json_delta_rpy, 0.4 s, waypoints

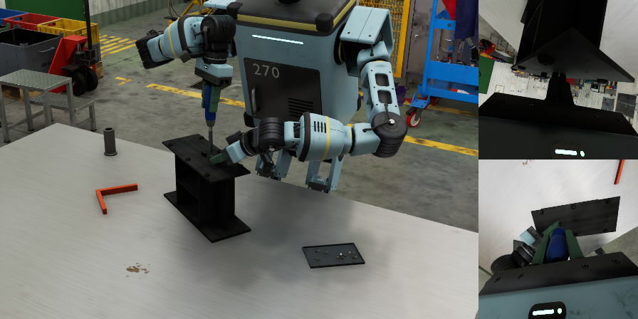R 476 -26 364, 13 -6 -99, -42 -91 0, 29. L 471 -11 204, 0 -83 -55, 100 0 0, 2. Base. Camera 1841 858 966, -78 -45 -42, -50 86 1

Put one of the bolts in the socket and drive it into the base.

{"right": {"position": {"x": -2.3, "y": 2.4, "z": -7.1}, "grip": 0.00}, "left": {"position": {"x": -0.3, "y": 0.9, "z": -1.9}, "rotation": {"roll": 0.4, "pitch": 0.0, "yaw": 0.0}, "grip": 0.03}, "base": {"forward": -0.1, "left": -0.1, "turn_left": 0.0}}
